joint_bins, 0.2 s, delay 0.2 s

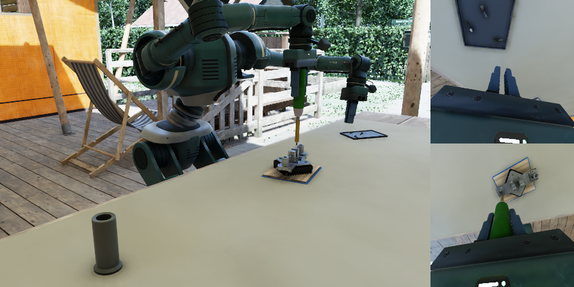R joints 111 15 -93 93 -71 92 77, 422 -2 221, 1 -1 -100, 0 -100 1, 32. L joints 51 77 -51 100 -83 86 72, 413 386 75, 1 -28 -96, 79 -58 18, 11. Torso joints 292. Base. Camera 1005 -1003 379, -65 71 -26, 74 67 -1

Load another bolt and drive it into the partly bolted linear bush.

128 128 128 128 128 128 128 0 131 122 125 118 107 135 163 25 128 128 128 128
